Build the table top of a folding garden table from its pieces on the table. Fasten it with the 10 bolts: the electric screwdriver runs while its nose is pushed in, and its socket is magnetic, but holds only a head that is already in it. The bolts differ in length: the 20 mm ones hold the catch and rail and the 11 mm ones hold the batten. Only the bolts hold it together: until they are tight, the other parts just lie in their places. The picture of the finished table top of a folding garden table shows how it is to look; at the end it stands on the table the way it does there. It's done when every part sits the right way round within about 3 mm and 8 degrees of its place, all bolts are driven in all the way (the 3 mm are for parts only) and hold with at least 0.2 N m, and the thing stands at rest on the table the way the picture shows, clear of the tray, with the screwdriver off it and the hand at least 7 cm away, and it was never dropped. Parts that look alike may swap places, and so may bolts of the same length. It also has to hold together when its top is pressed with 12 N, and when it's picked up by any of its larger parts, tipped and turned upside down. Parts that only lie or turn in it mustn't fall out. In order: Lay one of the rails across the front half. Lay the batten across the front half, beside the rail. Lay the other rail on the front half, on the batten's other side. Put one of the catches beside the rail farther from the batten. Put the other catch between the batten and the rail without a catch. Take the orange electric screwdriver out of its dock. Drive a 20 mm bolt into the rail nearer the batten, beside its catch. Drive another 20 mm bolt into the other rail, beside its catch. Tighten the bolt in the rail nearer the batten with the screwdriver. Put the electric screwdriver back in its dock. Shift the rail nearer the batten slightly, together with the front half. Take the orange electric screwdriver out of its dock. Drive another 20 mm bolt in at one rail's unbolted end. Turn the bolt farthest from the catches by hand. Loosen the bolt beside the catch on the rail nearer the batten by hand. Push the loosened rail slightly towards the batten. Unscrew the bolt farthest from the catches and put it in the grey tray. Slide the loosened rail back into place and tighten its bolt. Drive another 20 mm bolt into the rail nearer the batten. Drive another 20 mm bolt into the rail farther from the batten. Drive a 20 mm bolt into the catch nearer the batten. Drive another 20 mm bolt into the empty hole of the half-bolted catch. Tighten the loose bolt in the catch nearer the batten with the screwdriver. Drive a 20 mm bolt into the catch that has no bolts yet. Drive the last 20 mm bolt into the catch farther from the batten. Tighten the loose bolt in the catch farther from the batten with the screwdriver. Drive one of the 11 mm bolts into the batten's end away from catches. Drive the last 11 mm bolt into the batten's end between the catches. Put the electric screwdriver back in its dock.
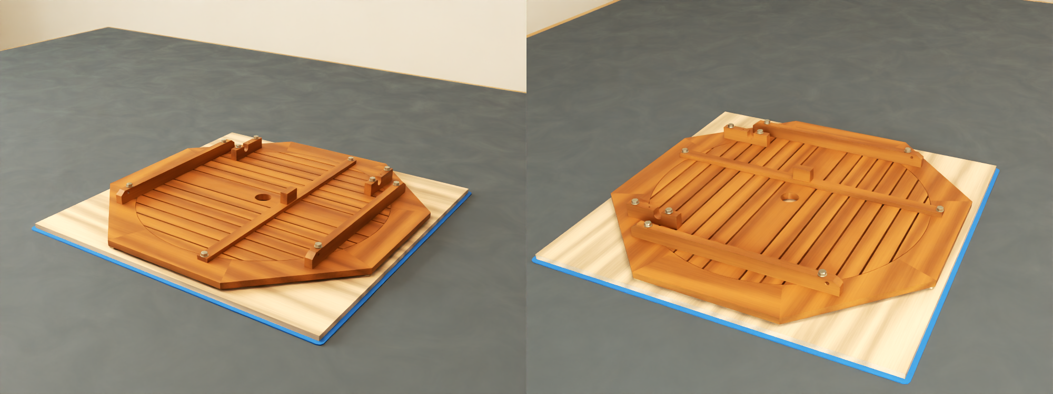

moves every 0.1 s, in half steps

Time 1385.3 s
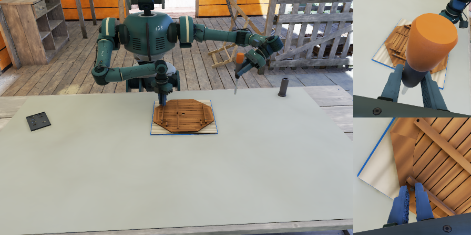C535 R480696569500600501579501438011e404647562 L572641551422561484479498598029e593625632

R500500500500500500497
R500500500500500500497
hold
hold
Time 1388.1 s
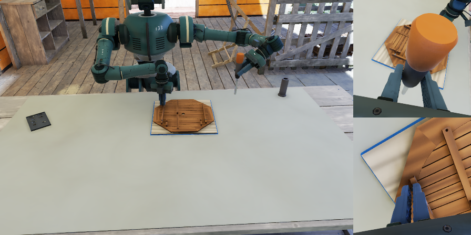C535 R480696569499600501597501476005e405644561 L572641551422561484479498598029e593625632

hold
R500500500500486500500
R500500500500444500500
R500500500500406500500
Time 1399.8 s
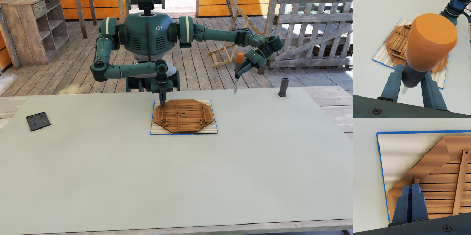C535 R480695569499600500598501521000e404641560 L572641551422561484479498598029e593625632

hold
hold
R500500500
hold
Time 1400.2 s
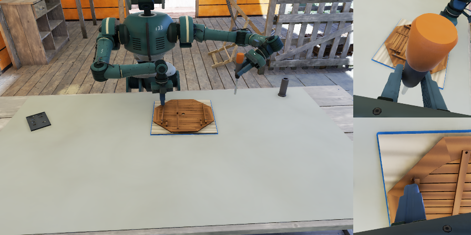C535 R479696569499600500598501521000e404641560 L572641551422561484479498598029e593625632

hold
hold
hold
hold
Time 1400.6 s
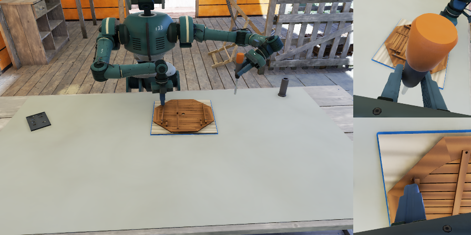C535 R479696569499600500598501521000e405641560 L572641551422561484479498598029e593625632

hold
hold
hold
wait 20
R500498500500500500514
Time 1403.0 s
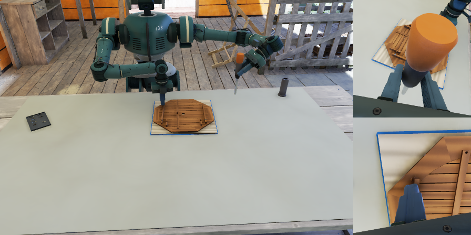C535 R479696569499600500598501521000e405641560 L572641551422561484479498598029e593625632

R500494500500500500512
R500490500500498500500
R500484496500492500500
R501480488500484500500
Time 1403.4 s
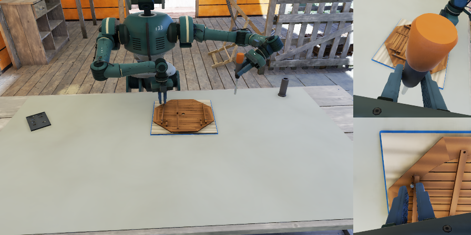C535 R480693568499600500597501525014e405640559 L572641551422561484479498598029e593625632

R501484476500468500500
R502490468500454500500
R502496460500444500500
R500498456500438500500
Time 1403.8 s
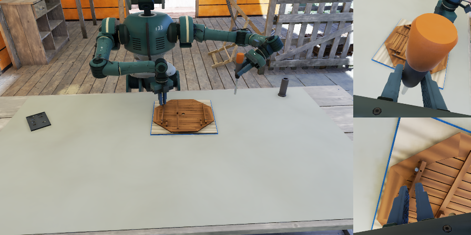C535 R480691561499600500581501558012e405636558 L572641551422561484479498598029e593625632

R498500454500436498500
R496500454500436498500
R498500454500436500500
R500500454500436500500
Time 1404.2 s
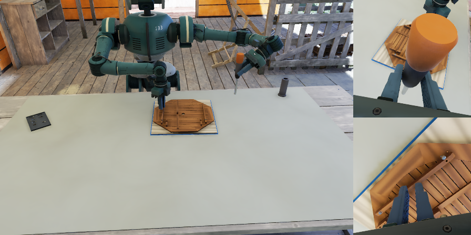C535 R479691551499600500545500589012e404633558 L572641551422561484479498598029e593625632

R500500456500434500500
R500500456500434500500
R500500456500436500500
R500500456500436500500
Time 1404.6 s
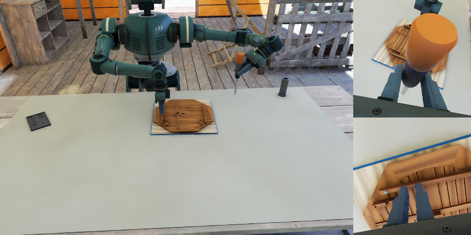C535 R479691541499600500498500600012e406631557 L572641551422561484479498598029e593625632

R500500456500436498500
R500502456500438498500
R500504460498444500500
R502506468498454500500
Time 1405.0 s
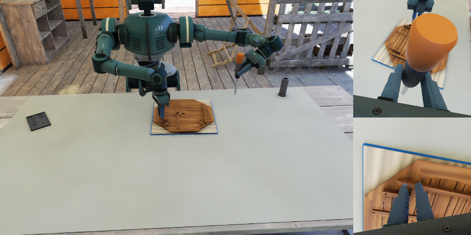C535 R478692532499600500456500590012e409629557 L572641551422561484479498598029e593625632

R501510480500470500500
R500512490500484500500
R500510496
R500506500
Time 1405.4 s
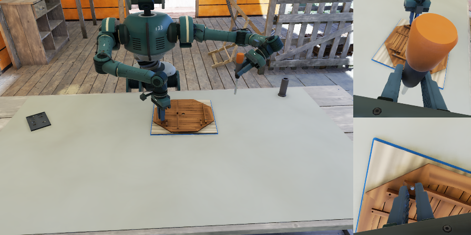C535 R479694530499600500446500584012e410630558 L572641551422561484479498598029e593625632

hold
hold
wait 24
R498502500
R498504500
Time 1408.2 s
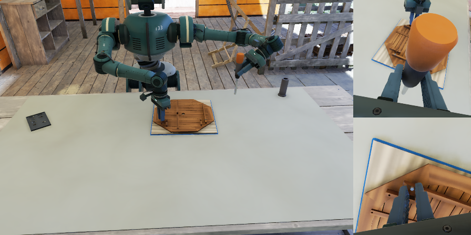C535 R478694530499600500446500584012e410630558 L572641551422561484479498598029e593625632

R500506500
R500506500
R500506500
R500506500
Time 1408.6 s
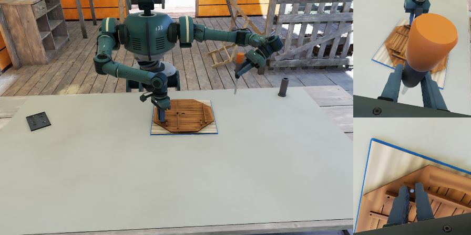C535 R478696530499600500446500584012e410631558 L572641551422561484479498598029e593625632

R500506500
R500504500
R500500500
hold
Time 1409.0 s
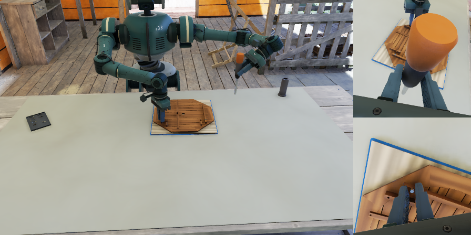C535 R478696530499600500446500584012e410631558 L572641551422561484479498598029e593625632

hold
hold
hold
hold
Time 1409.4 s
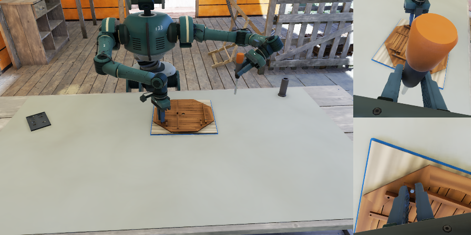C535 R478696530499600500446500584012e410631558 L572641551422561484479498598029e593625632

hold
hold
hold
hold
hold
hold
hold
hold
hold
hold
hold
hold
R500498500
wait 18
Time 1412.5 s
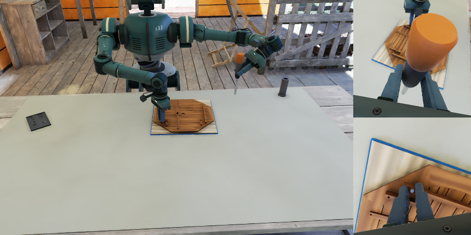C535 R478696530499600500446500584012e410631558 L572641551422561484479498598029e593625632

R500500502500500500488
hold
hold
hold
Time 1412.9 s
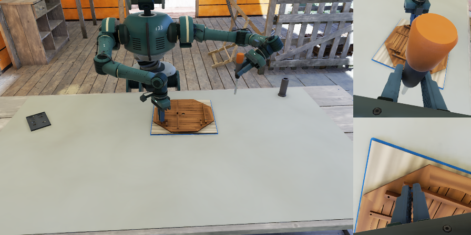C535 R478696530499600499446500584005e410631558 L572641551422561484479498598029e593625632

hold
hold
hold
hold
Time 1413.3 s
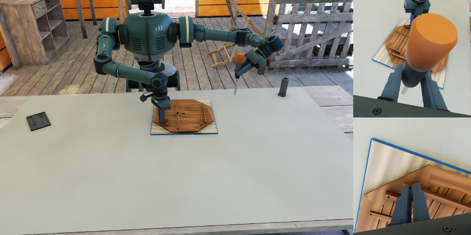C535 R478696530499600499446500584005e410631558 L572641551422561484479498598029e593625632

hold
hold
hold
hold
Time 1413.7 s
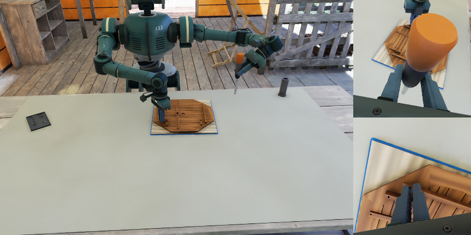C535 R478696530499600499446500584005e410631558 L572641551422561484479498598029e593625632

hold
hold
hold
R500500500500510500500
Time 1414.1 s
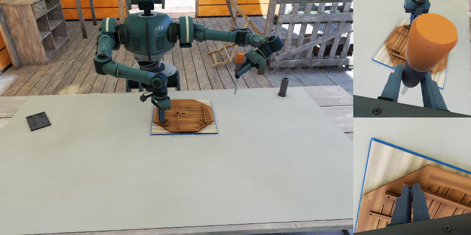C535 R478696530499600499446500584005e410631558 L572641551422561484479498598029e593625632

R500500500500524500500
R500500500500534500500
R500500500500536500500
R500500500500536500500
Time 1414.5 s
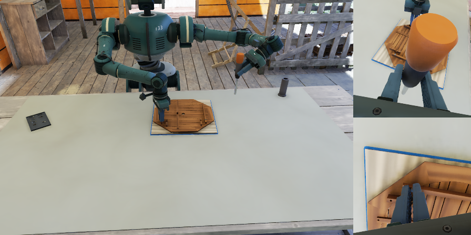C535 R479696530499600500466500594005e410631558 L572641551422561484479498598029e593625632

R500500500500538500500
R500500500500528500500
hold
hold
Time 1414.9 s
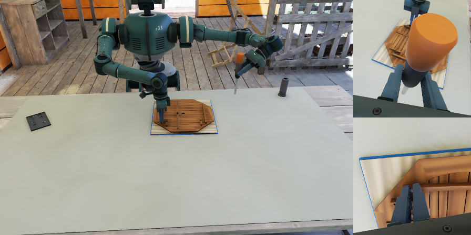C535 R479696530499600500485500599005e410632558 L572641551422561484479498598029e593625632

hold
hold
hold
hold
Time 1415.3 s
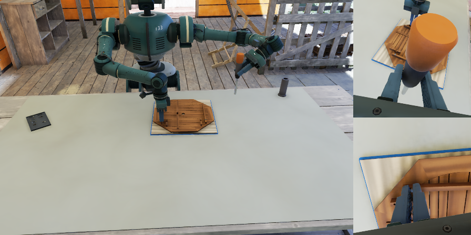C535 R479696530499600500485500599005e410632558 L572641551422561484479498598029e593625632

hold
hold
hold
R500500500500506500500
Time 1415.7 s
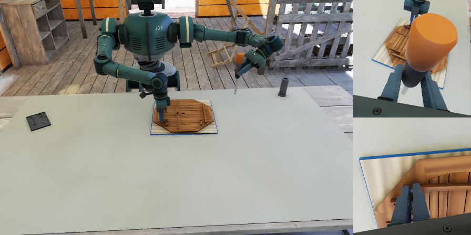C535 R479696530499600500485500599005e410632558 L572641551422561484479498598029e593625632

R500500500500520500500
R500500500500532500500
R500500500500536500500
R500500500500536500500
